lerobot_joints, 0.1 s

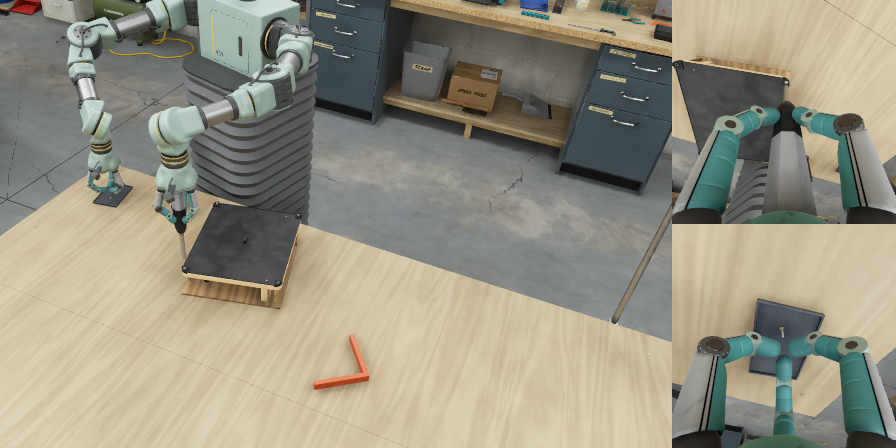R joints 83 21 -119 84 -113 68 -53, 516 -122 31, 0 0 -100, 18 -98 0, 10, tips 0 -13 132, 11 7 133, -12 7 133. L joints 98 36 -105 52 -112 103 -38, 634 374 260, 1 1 -100, 94 -35 0, 22, tips 0 19 145, 12 -7 146, -20 -12 146. Torso joints 413. Base. Camera 1358 1321 1162, -65 -45 -61, -61 79 8
{"right_j1.pos": 82.9, "right_j2.pos": 21.0, "right_j3.pos": -119.1, "right_j4.pos": 83.5, "right_j5.pos": -112.9, "right_j6.pos": 67.9, "right_j7.pos": -53.1, "right_grip.pos": 7, "right_thumb_x.pos": 0.0, "right_thumb_y.pos": -12.9, "right_thumb_z.pos": 132.5, "right_index_x.pos": 11.2, "right_index_y.pos": 6.6, "right_index_z.pos": 132.8, "right_middle_x.pos": -11.6, "right_middle_y.pos": 6.8, "right_middle_z.pos": 133.1, "left_j1.pos": 97.9, "left_j2.pos": 36.2, "left_j3.pos": -104.6, "left_j4.pos": 51.8, "left_j5.pos": -112.4, "left_j6.pos": 103.5, "left_j7.pos": -38.3, "left_grip.pos": 15, "left_thumb_x.pos": 0.0, "left_thumb_y.pos": 18.8, "left_thumb_z.pos": 145.4, "left_index_x.pos": 12.2, "left_index_y.pos": -6.6, "left_index_z.pos": 145.7, "left_middle_x.pos": -20.3, "left_middle_y.pos": -12.2, "left_middle_z.pos": 145.9, "t1.pos": 413.0, "forward.pos": 0.0, "left.pos": 0.0, "turn_left.pos": 0.0}

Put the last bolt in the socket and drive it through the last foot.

{"right_j1.pos": 82.8, "right_j2.pos": 21.0, "right_j3.pos": -119.1, "right_j4.pos": 83.4, "right_j5.pos": -112.8, "right_j6.pos": 67.9, "right_j7.pos": -53.2, "right_grip.pos": 7, "right_thumb_x.pos": 0.0, "right_thumb_y.pos": -12.4, "right_thumb_z.pos": 132.5, "right_index_x.pos": 10.7, "right_index_y.pos": 6.3, "right_index_z.pos": 132.8, "right_middle_x.pos": -11.1, "right_middle_y.pos": 6.4, "right_middle_z.pos": 133.1, "left_j1.pos": 98.5, "left_j2.pos": 36.0, "left_j3.pos": -104.9, "left_j4.pos": 51.2, "left_j5.pos": -112.3, "left_j6.pos": 104.3, "left_j7.pos": -39.0, "left_grip.pos": 5, "left_thumb_x.pos": 0.0, "left_thumb_y.pos": 1.5, "left_thumb_z.pos": 136.8, "left_index_x.pos": -10.7, "left_index_y.pos": 4.5, "left_index_z.pos": 129.7, "left_middle_x.pos": 3.1, "left_middle_y.pos": 1.3, "left_middle_z.pos": 132.3, "t1.pos": 413.0, "forward.pos": 0.0, "left.pos": 0.1, "turn_left.pos": 0.0}
